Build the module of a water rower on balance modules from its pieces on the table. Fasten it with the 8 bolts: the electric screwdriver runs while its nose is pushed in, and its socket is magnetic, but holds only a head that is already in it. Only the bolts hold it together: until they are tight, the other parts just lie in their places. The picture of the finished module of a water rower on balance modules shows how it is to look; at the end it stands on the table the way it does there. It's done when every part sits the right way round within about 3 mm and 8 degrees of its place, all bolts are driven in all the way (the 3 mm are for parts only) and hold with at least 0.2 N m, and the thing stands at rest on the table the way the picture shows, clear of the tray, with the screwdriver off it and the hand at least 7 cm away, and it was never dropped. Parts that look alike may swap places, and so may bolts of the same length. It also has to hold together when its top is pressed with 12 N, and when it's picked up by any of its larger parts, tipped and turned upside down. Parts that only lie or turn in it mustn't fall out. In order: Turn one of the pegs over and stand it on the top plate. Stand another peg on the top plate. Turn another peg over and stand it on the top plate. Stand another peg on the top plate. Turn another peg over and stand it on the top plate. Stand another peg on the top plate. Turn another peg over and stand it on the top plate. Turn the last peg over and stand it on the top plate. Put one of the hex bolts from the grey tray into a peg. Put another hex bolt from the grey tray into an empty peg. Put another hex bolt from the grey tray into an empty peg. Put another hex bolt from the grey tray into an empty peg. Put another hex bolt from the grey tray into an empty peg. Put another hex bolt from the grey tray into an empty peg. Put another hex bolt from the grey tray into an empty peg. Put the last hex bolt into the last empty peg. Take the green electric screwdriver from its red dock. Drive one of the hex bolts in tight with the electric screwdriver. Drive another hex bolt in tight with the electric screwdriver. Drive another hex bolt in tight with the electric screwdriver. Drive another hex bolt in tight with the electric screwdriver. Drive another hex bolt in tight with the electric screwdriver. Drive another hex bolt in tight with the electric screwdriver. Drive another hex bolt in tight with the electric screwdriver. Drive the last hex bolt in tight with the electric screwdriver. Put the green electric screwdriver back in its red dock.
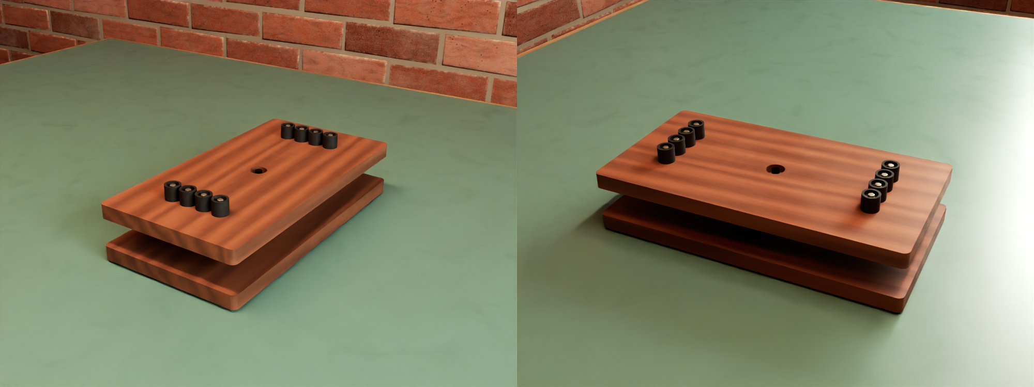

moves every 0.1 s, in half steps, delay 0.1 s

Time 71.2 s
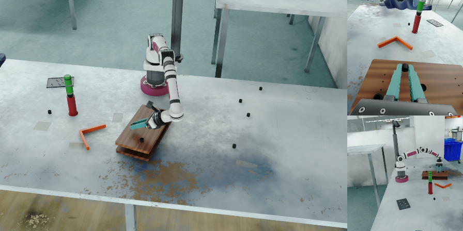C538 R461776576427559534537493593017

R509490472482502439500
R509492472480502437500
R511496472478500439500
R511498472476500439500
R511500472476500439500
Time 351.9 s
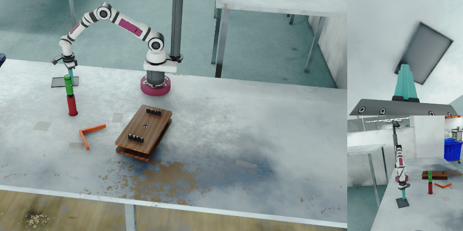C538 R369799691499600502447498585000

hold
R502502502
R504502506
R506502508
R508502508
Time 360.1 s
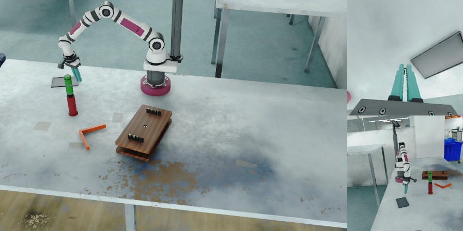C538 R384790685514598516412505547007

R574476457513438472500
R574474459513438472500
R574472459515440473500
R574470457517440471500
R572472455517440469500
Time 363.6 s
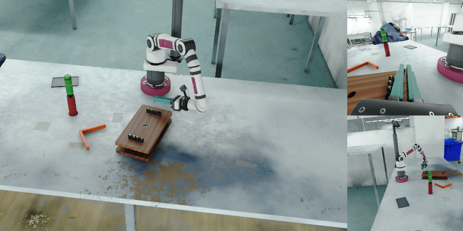C538 R485768621410516541543509590007

R520506489514484491500
R510504494506492494500
hold
hold
R500500500
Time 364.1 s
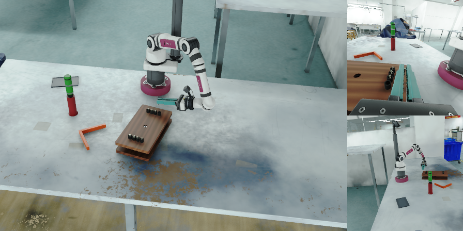C538 R488770618408519533534498594007

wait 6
R500500496
R502500492
R503500484
R503502474
R505502466
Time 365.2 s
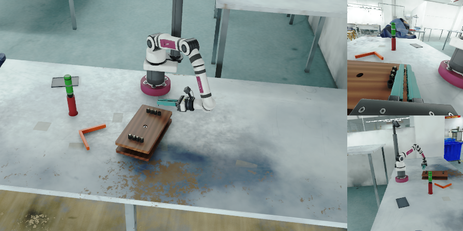C538 R489770617408519534534498594007

R505504462
R505506464
R503508470
R503508480
R500510490
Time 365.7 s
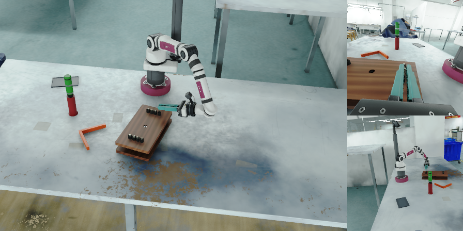C538 R490771607408519534534498594007

R500510498
R500510500
R500508500
R500506500
R500504500
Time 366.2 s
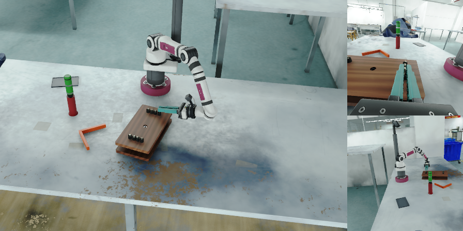C538 R490773607408519533534498594007

hold
R500502500
hold
hold
hold
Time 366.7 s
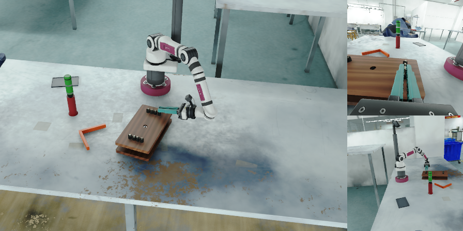C538 R490774607408519533534498594007

hold
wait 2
R498504500
R498506500
R500508500
R500508500
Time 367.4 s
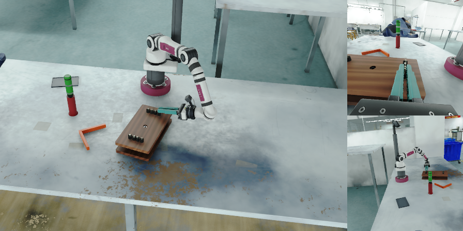C538 R490775607408519533534498594007

R500506500
R500504500
hold
hold
hold
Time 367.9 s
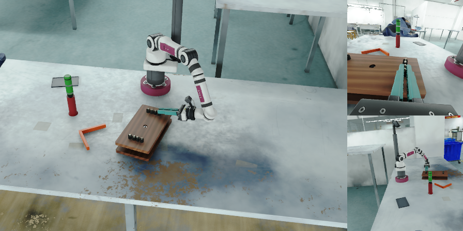C538 R490776607408519533534498594007

hold
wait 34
R500500500500500500515
R500500500500500500504
hold
hold
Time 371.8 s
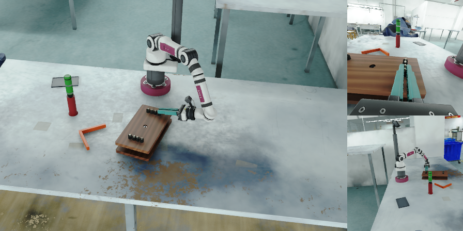C538 R490776607408519533534498594007

hold
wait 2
R500498500
R500494500
R500488498
R498480498
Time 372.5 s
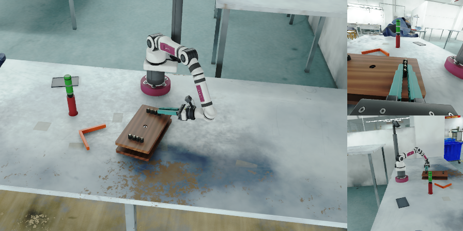C538 R490775607408519533534498594011

R492470500498504500500
R480464503494510496500
R460462507488518494500
R442464512482524491540
R423466513478530487540
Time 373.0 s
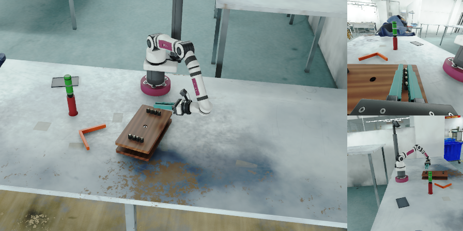C538 R485768607411523538540502592011

R411468515475534485540
R403468515473536485540
R401466514471536483500
R401466512471536483500
R404466511471534483500
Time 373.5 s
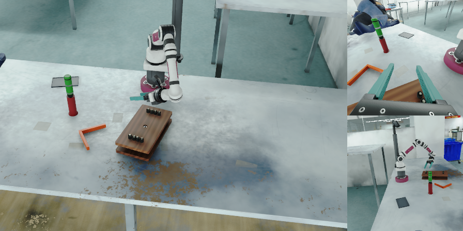C538 R460759613432548556569514571059

R404466511471534485500
R403466513469532485500
R403466513466532487500
R406464511466532487500
R408466511466530487500
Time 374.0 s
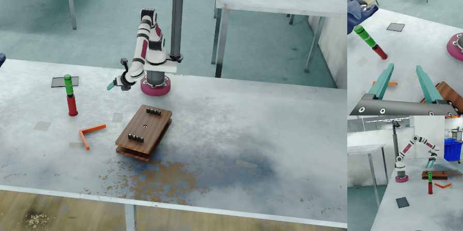C538 R435751617459573555589518542059

R409466513466530487500
R407466515464530487500
R405466515462530489500
R403466515462530489500
R401468514462530489500
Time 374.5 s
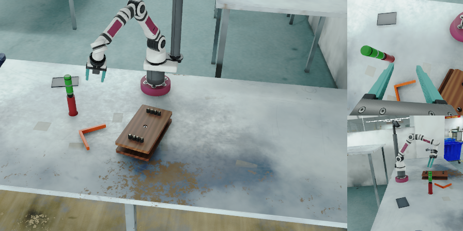C538 R412743622483591537598514510059

R399476514460530489500
R401482516462530491500
R409490517466526491500
R423496513470522493500
R446502508478516495500
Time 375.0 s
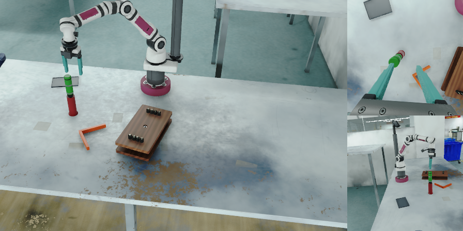C538 R388739626500600508598502481059

R466504505486510497500
hold
R494502500
hold
R500500500500500500500
hold
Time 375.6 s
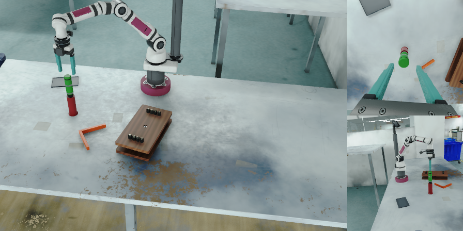C538 R382739627502600499597498475059

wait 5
R498502500
R498506502
R498516502
R498528502
R496540504
R496550504
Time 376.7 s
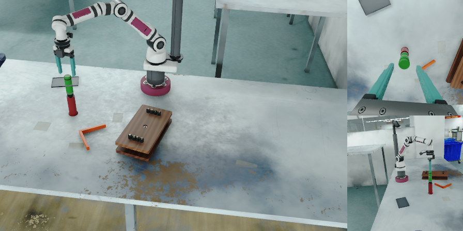C538 R382743627502600499597498475059

R498558502
R500564500
R500562500
R500556502
R500546500
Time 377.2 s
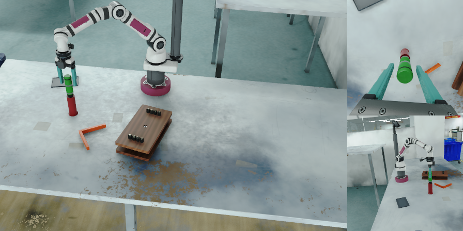C538 R382758628502600499597498475059

R498534500
R500522500
R500514500
hold
R500502500
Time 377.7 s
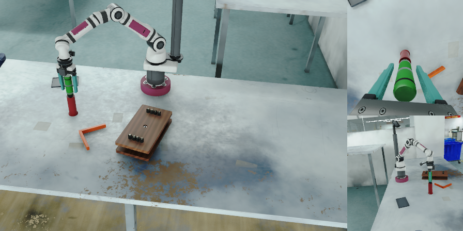C538 R381766628502600499597498475059

R500500500500500500460
R500500500500500500460
R500500500500500500460
R500500500500500500460
R500500500500500500461
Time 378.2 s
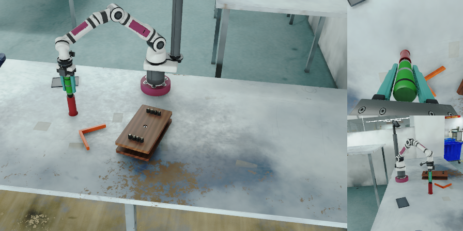C538 R381766628502600499597498475034

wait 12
R500496500
R500490500
R500478500
R500464500
R500448500
R500438500
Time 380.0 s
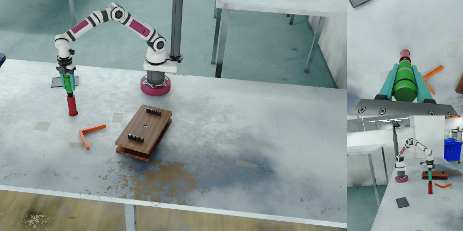C538 R382763628502600499597498475034

R498432500
R500426500
R500424500
R502426500
R508432498
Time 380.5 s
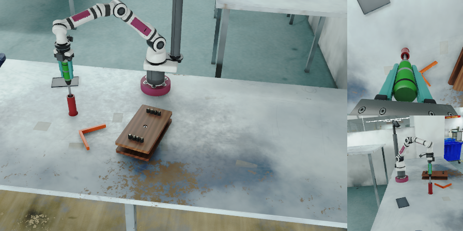C538 R381745628502600499597498475034

R522442495
R542460492502500498500
R560476490
R579492487502500496500
R593504485502500496500
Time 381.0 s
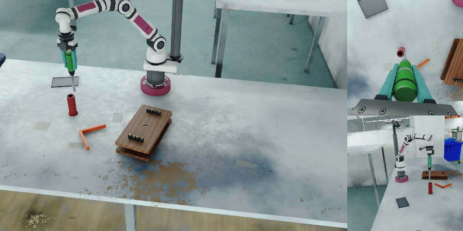C538 R389732626502600500597498475034

R601510486504500498500
R605512486
R605514486
R607514486
R607514486
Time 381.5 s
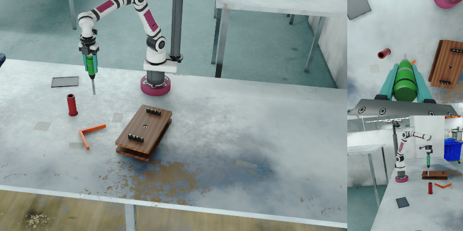C538 R415735622502600502597498475034

R605514484
R603514486
R603514486498498498500
R603514488
R603514488498500500500
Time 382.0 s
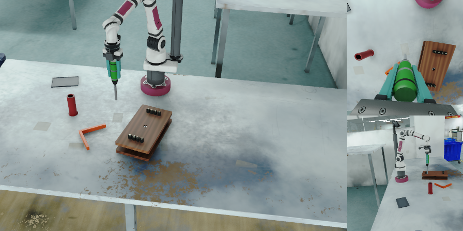C538 R441739619502600501597498475034

R603516488
R598516490498500498500
R586512491
R572510493498500498500
R550508494498500498500
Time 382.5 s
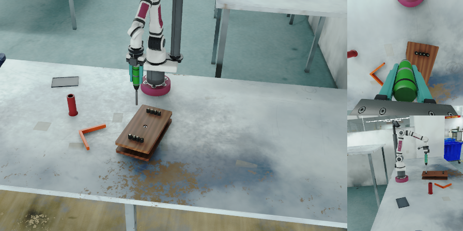C538 R466743616501600500597499476034

R532504497
hold
hold
R500500500
hold
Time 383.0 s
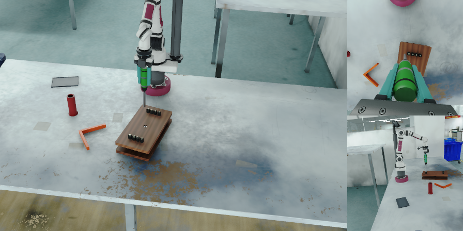C538 R474744615502600499597498476034

hold
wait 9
R504498498
R508500498
R512502498
R514502499
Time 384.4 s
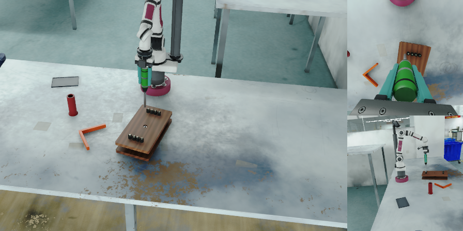C538 R474744614502600499597498476034

R516504499
R516506499
R510506500
R504506500
R502504500
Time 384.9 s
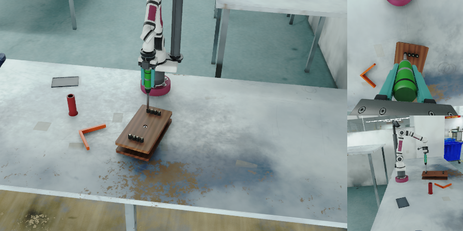C538 R478746614502600499597498476034

hold
R500504500
hold
hold
R498498500
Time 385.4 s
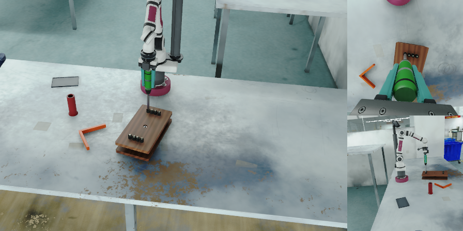C538 R478747614502600499597498476034

hold
R498498498
hold
R502498498
hold
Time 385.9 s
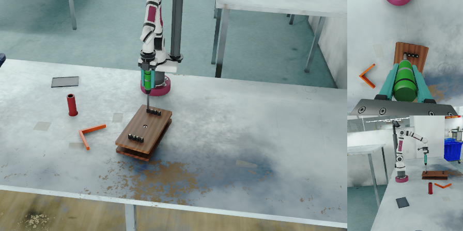C538 R478747614502600499597498476034

R502500500
R502500502
hold
R500498502
hold
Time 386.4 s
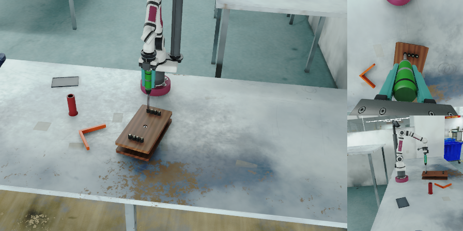C538 R478747614501600499597498476034

R498498502
R498500500
hold
R500498498
hold
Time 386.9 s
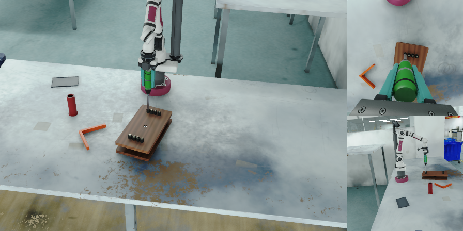C538 R478747614502600499597498476034

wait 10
R500500500
R500502500
R500504500
R500506500
R500508500
R500510500
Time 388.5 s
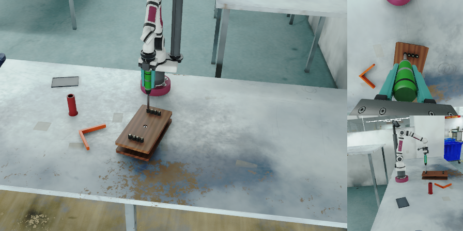C538 R478747614502600499597498476034

hold
R500508500
R500508500
hold
R500508500
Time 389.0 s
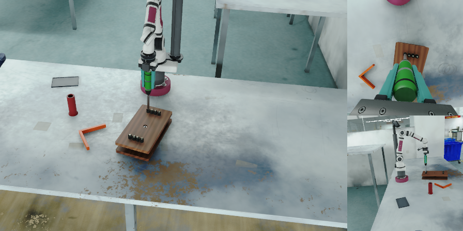C538 R478748614502600499597498476034

hold
hold
R500508500
hold
hold
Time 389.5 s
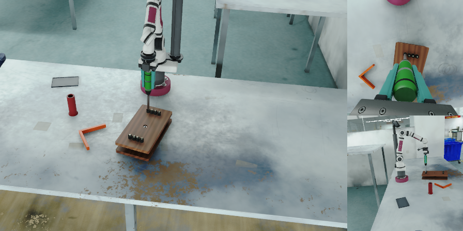C538 R478748614502600499597498476034

R500508500
hold
hold
hold
hold
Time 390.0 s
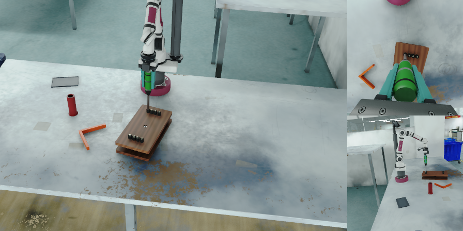C538 R478748614502600499597498476034

hold
hold
hold
R500508500
hold
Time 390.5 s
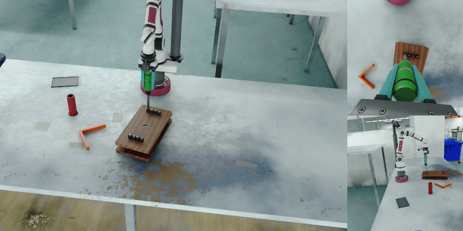C538 R478748614502600499597498476034

hold
hold
hold
R500508500
hold
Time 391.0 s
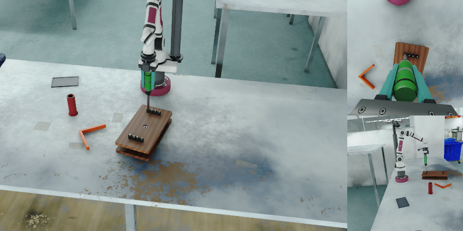C538 R478749614502600499597498476034

hold
hold
hold
R500508500
hold
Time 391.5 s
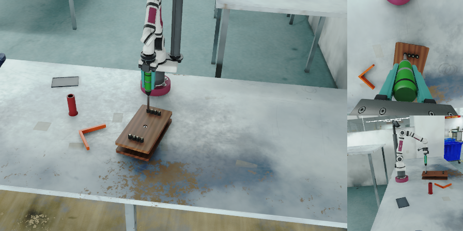C538 R478749614502600499597498476034

hold
hold
R500508500
hold
hold
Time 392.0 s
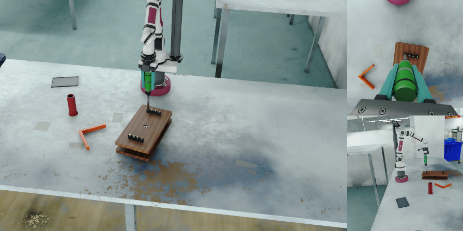C538 R478749614502600499597498476034

R500508500
hold
hold
R500508500
hold
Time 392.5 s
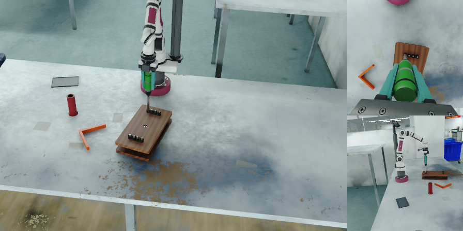C538 R478749614502600499597498476034

hold
R500508500
hold
hold
R500508500
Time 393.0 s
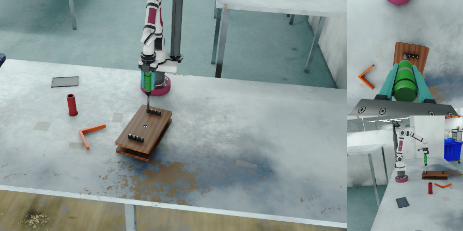C538 R478749614502600499597498476034

hold
hold
R500508500
hold
hold
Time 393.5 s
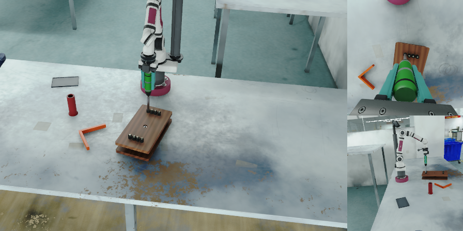C538 R478749614502600499597498476034

hold
hold
hold
hold
hold
